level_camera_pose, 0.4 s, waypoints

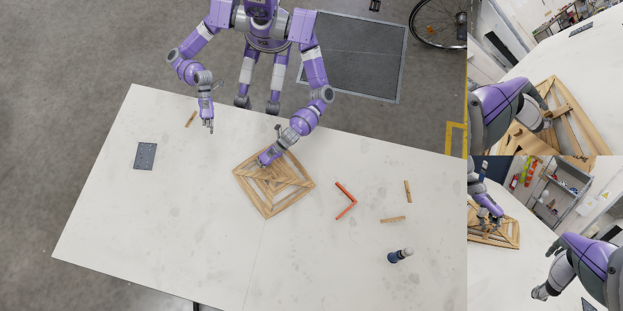R -159 1527 828, 2 97 -26, 7 -26 -96, 49, tips 15 3 124, 15 90 125, 6 44 74, -10 40 66. L 87 1658 683, -11 99 -3, 81 11 58, 9, tips 15 -29 124, 15 -64 125, 6 -44 72, -10 -40 64. Base. Camera 1689, -3 92 40, 100 3 0
R460882457502597474507474404049t500500500i500500500m500500500r500500500 L522915421489599497581511558009t500500500i500500500m500500500r500500500 B500500500

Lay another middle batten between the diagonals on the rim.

Rm500499499 L522913421489599497581511558011t500501500i500499500m500500502r500500501
